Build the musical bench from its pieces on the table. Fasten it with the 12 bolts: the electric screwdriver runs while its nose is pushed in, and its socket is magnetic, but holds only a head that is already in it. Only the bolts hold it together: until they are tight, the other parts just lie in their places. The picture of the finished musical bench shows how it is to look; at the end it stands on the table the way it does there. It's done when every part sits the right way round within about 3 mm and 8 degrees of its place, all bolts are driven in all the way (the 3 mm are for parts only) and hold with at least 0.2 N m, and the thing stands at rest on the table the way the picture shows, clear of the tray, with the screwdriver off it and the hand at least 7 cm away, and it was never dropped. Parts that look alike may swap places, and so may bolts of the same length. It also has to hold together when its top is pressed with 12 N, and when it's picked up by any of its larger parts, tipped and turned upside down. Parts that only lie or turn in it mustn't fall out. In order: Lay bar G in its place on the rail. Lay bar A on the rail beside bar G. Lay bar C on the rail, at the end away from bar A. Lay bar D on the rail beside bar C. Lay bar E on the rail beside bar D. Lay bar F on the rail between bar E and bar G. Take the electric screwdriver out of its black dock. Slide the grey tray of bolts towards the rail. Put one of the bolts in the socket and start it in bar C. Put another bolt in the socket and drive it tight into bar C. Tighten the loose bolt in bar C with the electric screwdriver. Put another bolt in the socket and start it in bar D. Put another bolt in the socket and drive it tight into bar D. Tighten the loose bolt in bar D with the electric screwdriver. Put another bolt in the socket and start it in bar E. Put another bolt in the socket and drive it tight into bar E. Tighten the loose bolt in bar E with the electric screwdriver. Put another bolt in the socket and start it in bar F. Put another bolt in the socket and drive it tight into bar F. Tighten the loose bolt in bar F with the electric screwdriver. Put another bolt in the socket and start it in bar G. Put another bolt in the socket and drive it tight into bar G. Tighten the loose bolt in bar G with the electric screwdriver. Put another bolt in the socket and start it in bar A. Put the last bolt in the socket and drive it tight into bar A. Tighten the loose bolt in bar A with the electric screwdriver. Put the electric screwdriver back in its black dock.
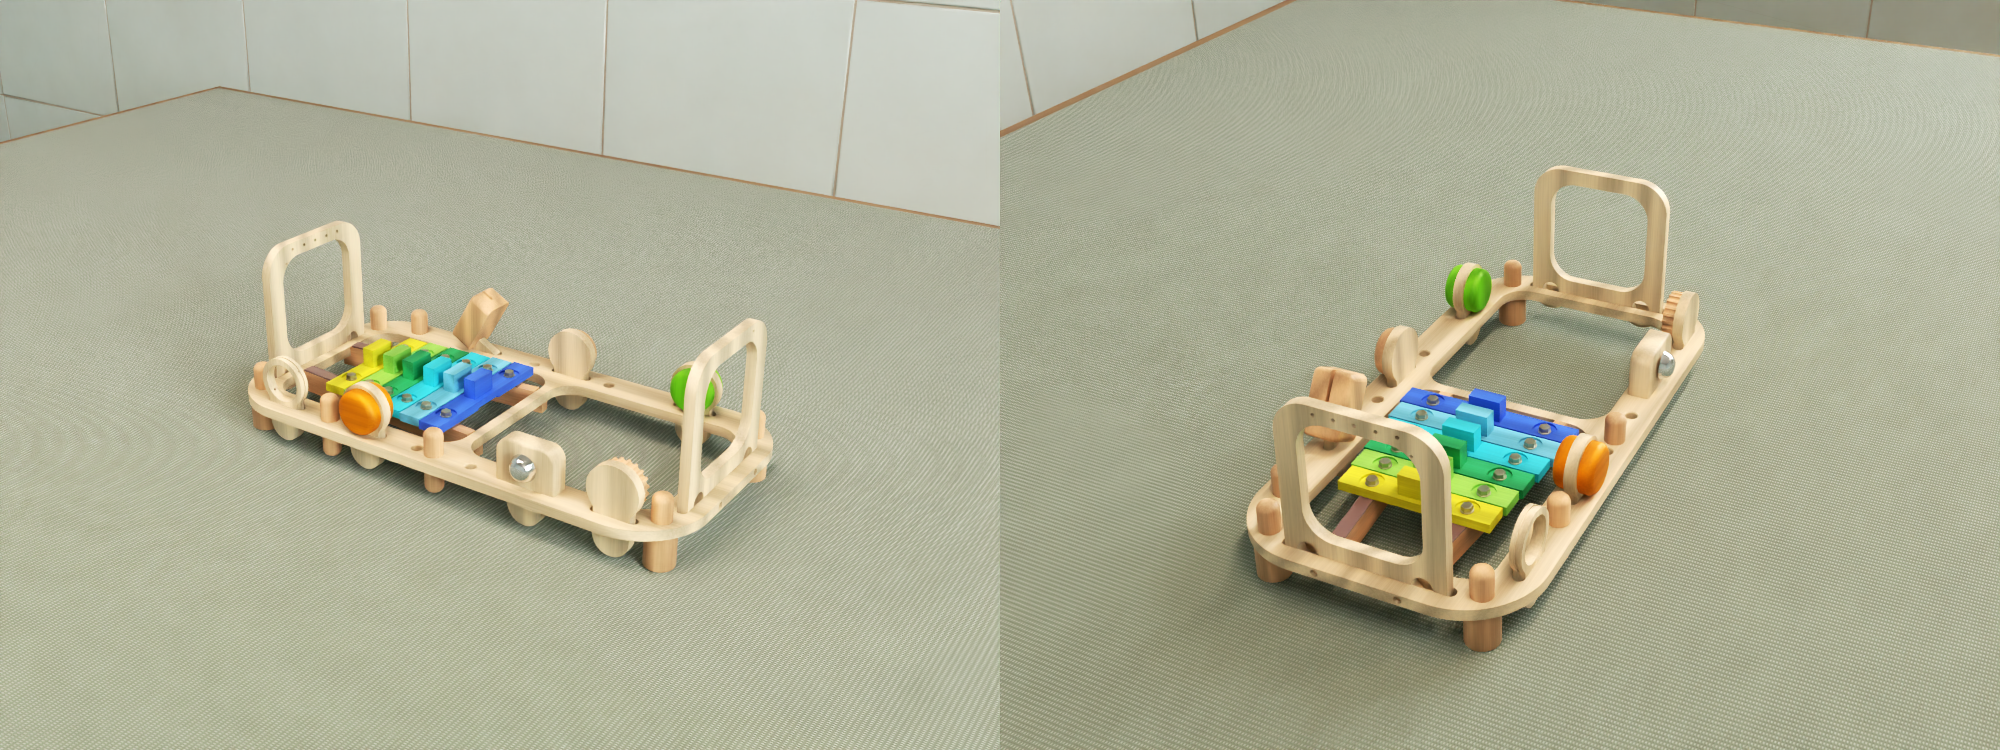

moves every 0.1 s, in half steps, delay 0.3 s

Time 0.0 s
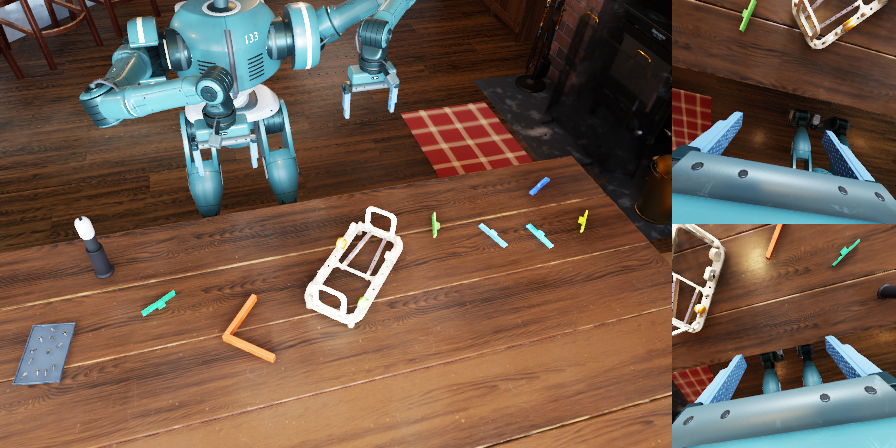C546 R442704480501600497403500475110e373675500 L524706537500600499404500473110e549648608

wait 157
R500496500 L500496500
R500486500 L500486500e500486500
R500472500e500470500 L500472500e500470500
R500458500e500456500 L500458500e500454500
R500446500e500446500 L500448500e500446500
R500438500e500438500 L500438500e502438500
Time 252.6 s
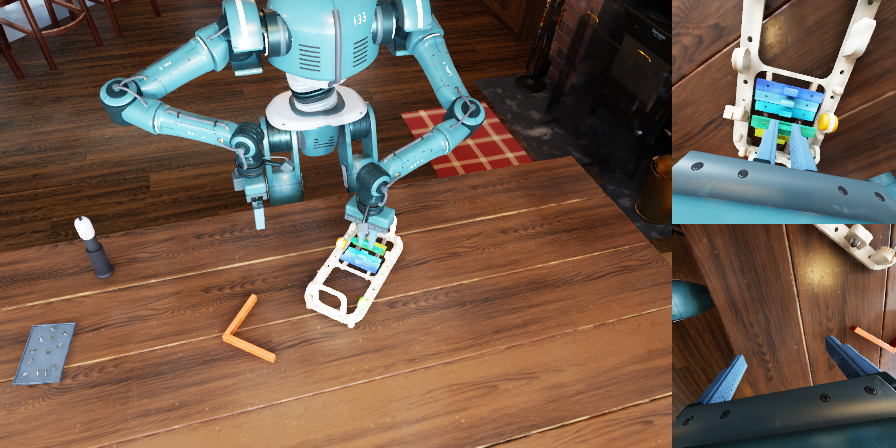C546 R454738482503600501526500403109e382675502 L523760471499600500411499546017e581694520

hold
L502502500
hold
hold
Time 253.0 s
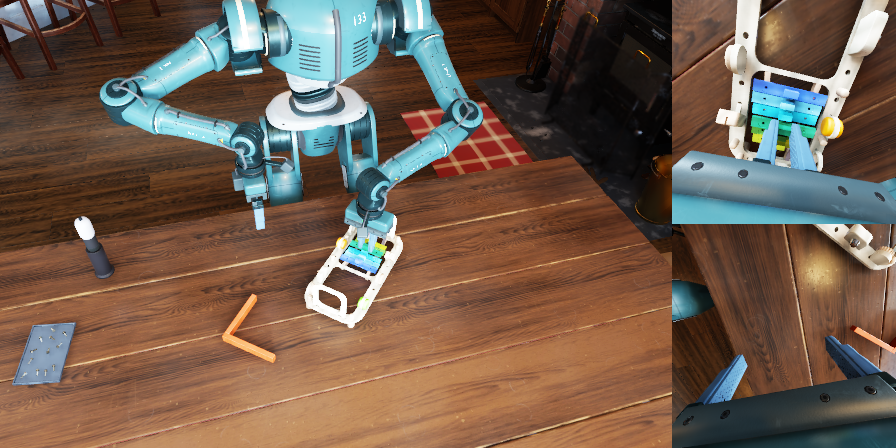C546 R454738482503600501526500403109e382675502 L523763471499600500411499546017e580695520

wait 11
L500504500
L500506500
L500508500
L500506500
L500508500
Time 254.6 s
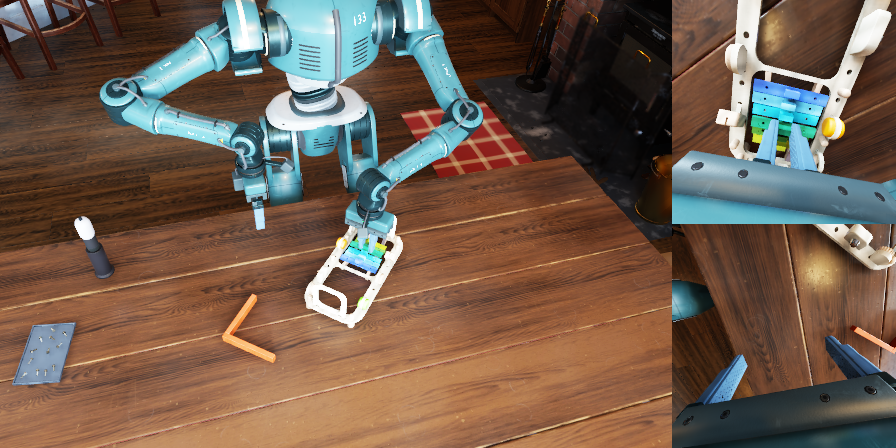C546 R454738482503600501526500403109e382675502 L523764471499600499411499546017e580695520

L500508500
L498508500
L500500500
hold
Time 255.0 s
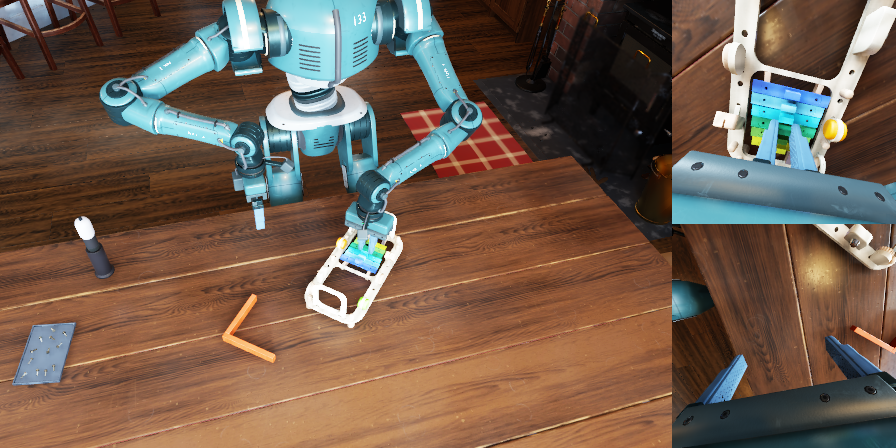C546 R454738482503600501526500403109e382675502 L523765471499600499411499546017e580696520

hold
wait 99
R500498500 L500500500500500500515
R500490500 L500500500500500500513
R500478500
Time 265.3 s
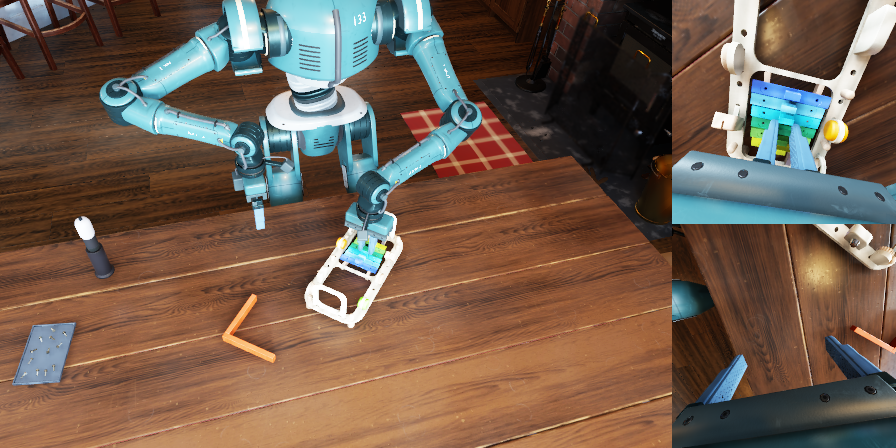C546 R454738482503600501526500403109e382675502 L523766471499600499411499546017e580696520

R500464500
R500452500
R498440500 L500498500
R498434500 L500494500
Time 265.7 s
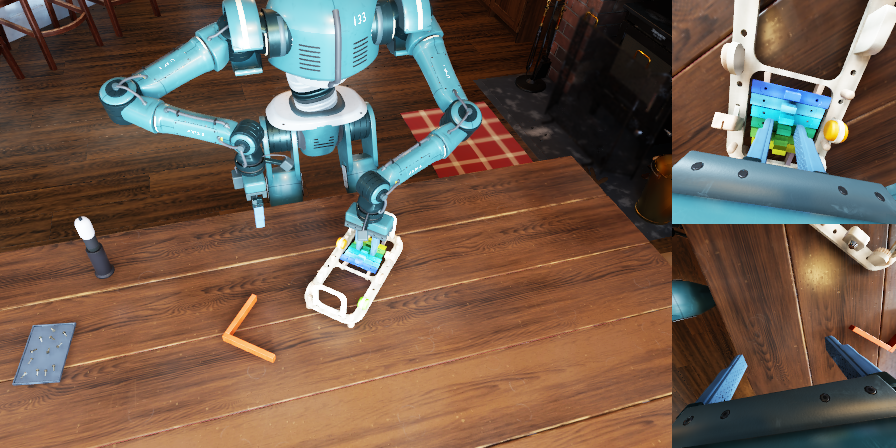C546 R454736482504600501526500403109e382675502 L523766471499600499411500546030e580696520

R498440500 L500486502
R500454500 L500478502
R502468500 L500466500
R502482502 L500452498
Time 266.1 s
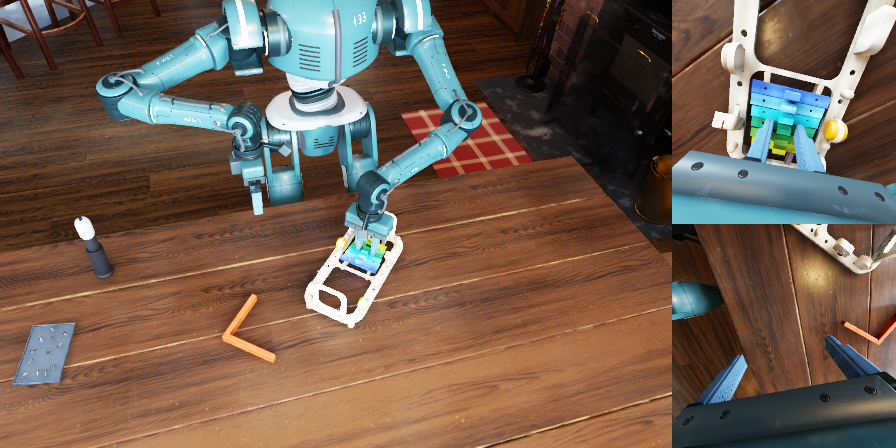C546 R454724482504600500526500403109e382671502 L523765471499600499411499546030e580696520

R502492500 L498438500
L498430500
L502426500
L504426501
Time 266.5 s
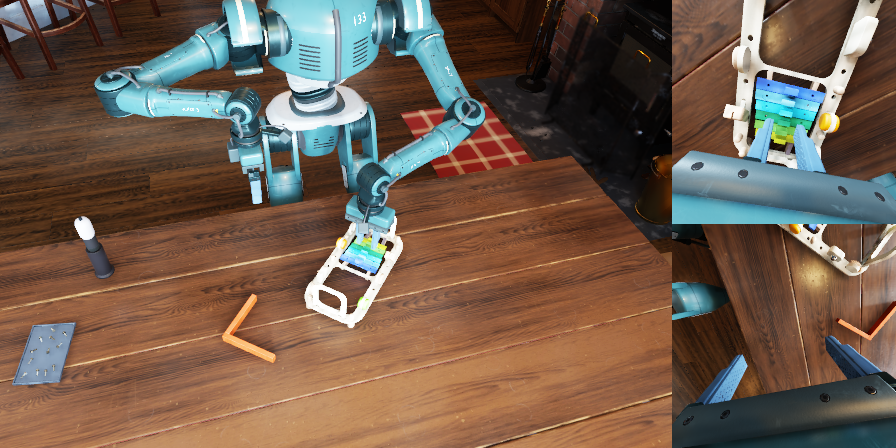C546 R454716482503600501526500403109e382669501 L523758471499600499411500546030e581693520

L502424502
L500422502e506460489
L498422500
L500428498
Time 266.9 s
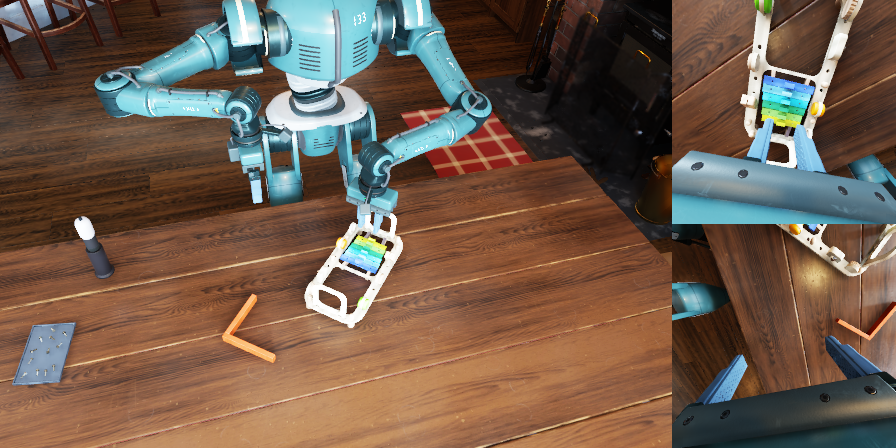C546 R454716482504600501526500403109e382669501 L524743471499600499411500546030e584687518

L500436498
L500448498
L498464500
L498478500
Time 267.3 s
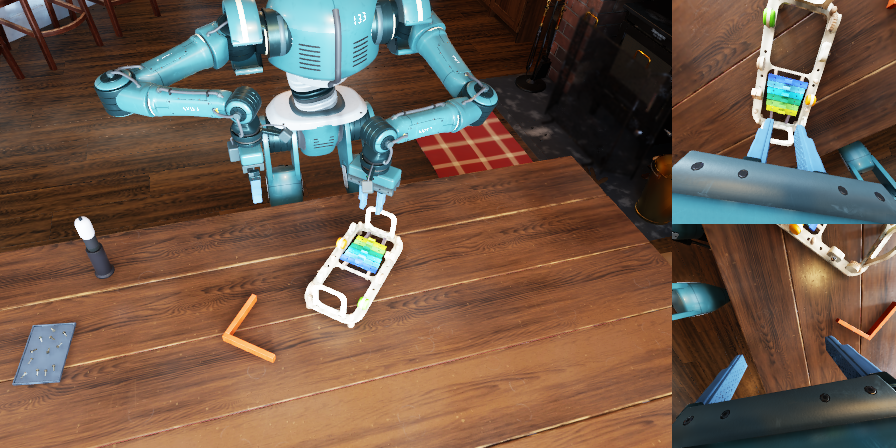C546 R454716482503600501526500403109e382669501 L524727471499600499411500546030e585680516

L500490500
hold
hold
hold
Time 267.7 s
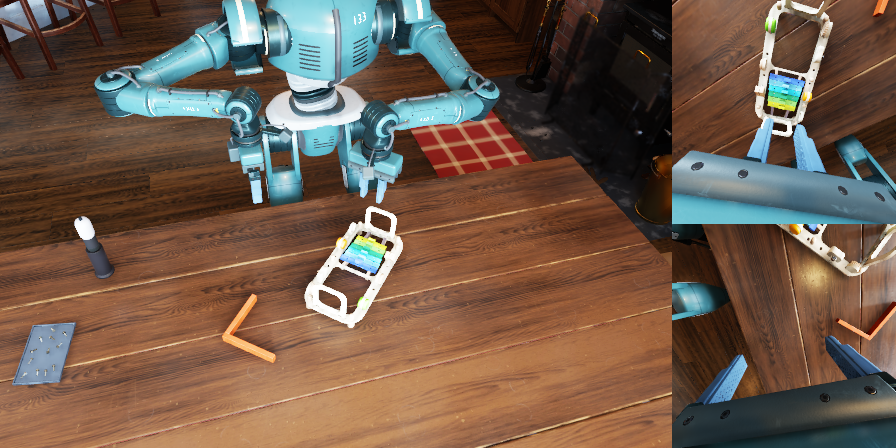C546 R454716482503600501526500403109e382669501 L523718471499600499411499546030e584676515

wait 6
B500498500
B499495500
B499493500
B498491500
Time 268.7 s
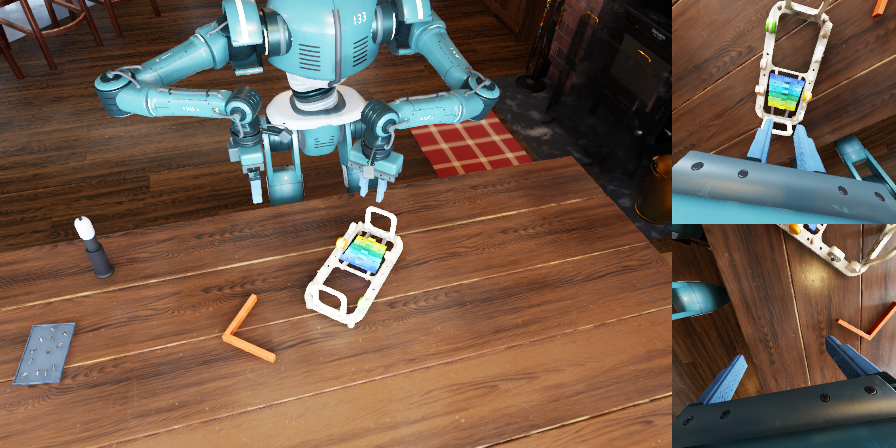C546 R454716482503600501526500403109e382669501 L524718471499600499411499546030e584676515

B498489500
B498486500
B497484500
B497481500
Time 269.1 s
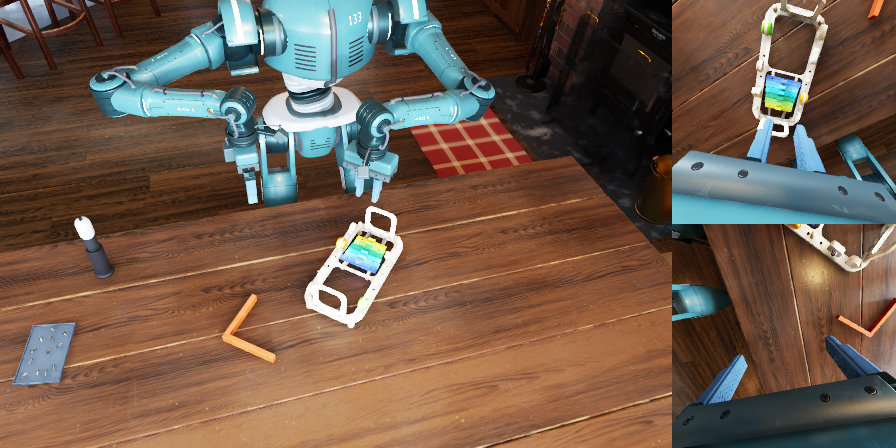C546 R451716482503600501526500403109e380669501 L520718471499600499411499546030e582676514

B496479500
B496477500
B496476500
B496474500
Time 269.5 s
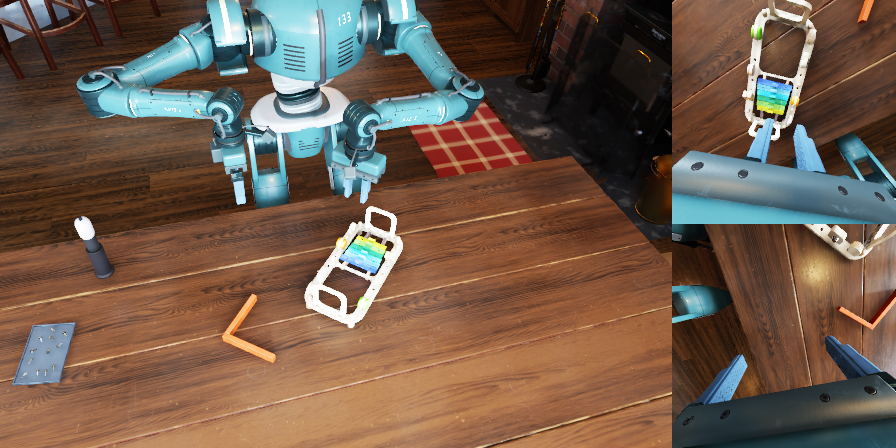C546 R444716481503600501526500403109e373669500 L513718470499600499411499546030e575676514

B495472500
B495470500
B495468499
B494467499
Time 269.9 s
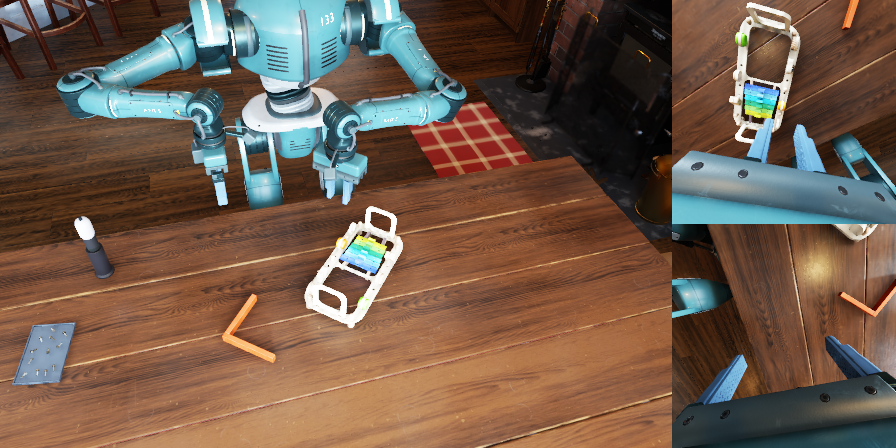C546 R434716480503600501526500403109e363669499 L503718469499600499411499546030e565676512

B494465500
B494464500
B494463500
B493462500
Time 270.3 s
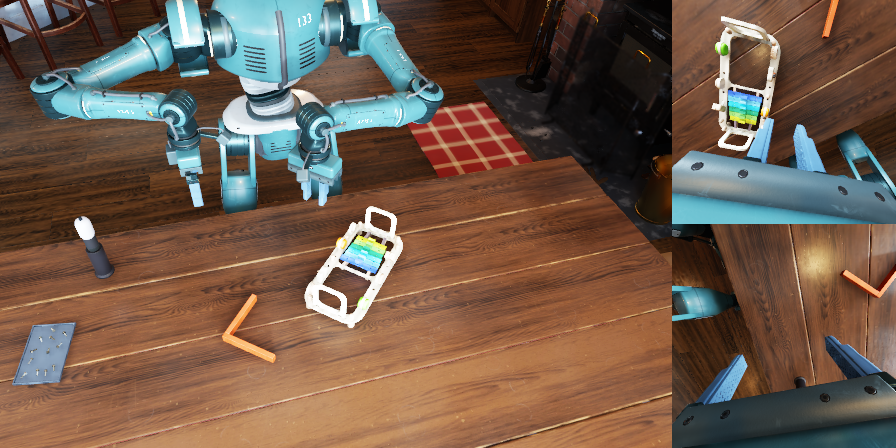C546 R420716478503600501525500403109e349669498 L489718467499600500411499546030e551676511

B493461500
B493460500
B494460500
B493459500
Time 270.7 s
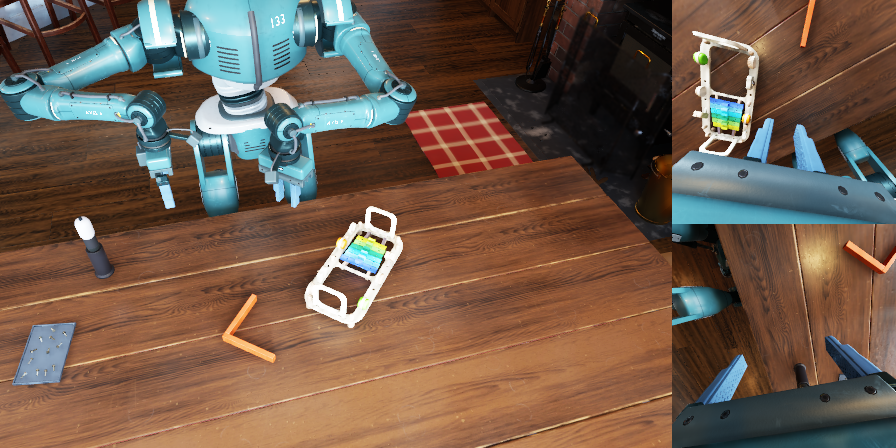C546 R404716476503600501526500403109e334669496 L473718466499600499411499546030e536676509

B493459500
B493458500
B493458499
B493458499
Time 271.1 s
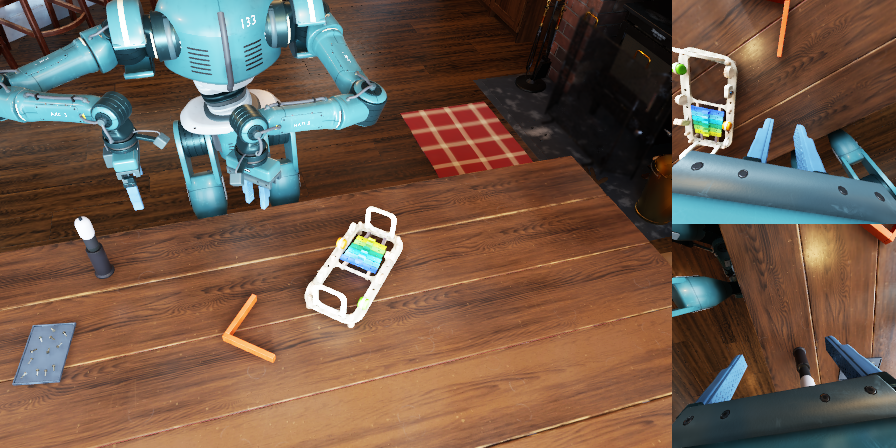C546 R387716474503600501526500403109e317669494 L456718464499600500411499546030e519676507

B493458500
B493458500
B493459500
B493460500
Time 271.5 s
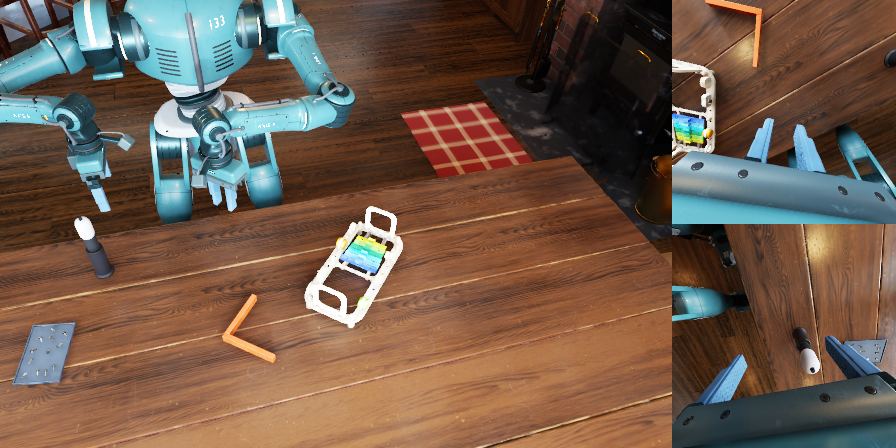C546 R368716473504600501525500403109e299669492 L438718462499600499412500547030e501676505

B493460500
B493461500
B494462500
B494463500
